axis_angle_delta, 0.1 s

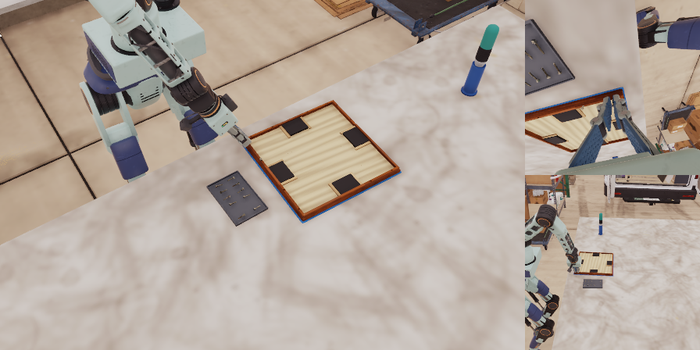R 360 115 49, 3 46 -89, -100 6 0, 6. Base. Camera 1208 -375 1099, -53 34 -78, 56 83 -1

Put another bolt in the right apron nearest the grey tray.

position: 0.0 0.0 -0.1; rotation: -0.81 0.53 -0.25 0.1; gripper: 0.5
base: 0.0 0.0 0.0
